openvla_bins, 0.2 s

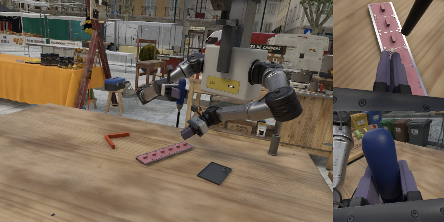R 67 -74 1013, 49 28 -82, -87 6 -50, 31. L 82 110 1077, -83 54 -13, -33 -30 90, 3. Base. Camera 501, 9 -96 -28

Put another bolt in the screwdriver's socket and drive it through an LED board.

128 128 128 128 128 128 0 117 128 130 128 128 128 15 128 128 128
